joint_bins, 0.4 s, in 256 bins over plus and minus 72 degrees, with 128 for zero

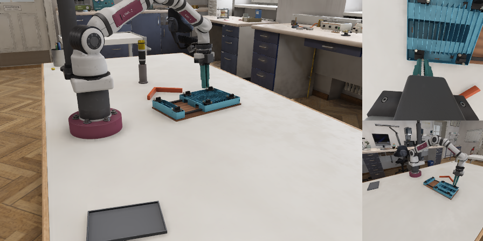R joints -22 59 65 -26 68 85, 489 174 811, 2 -10 -99, -98 -22 0, 6. Camera -106 -1009 1186, 35 86 -38, 93 -38 0

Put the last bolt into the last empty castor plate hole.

128 129 128 128 128 128 17
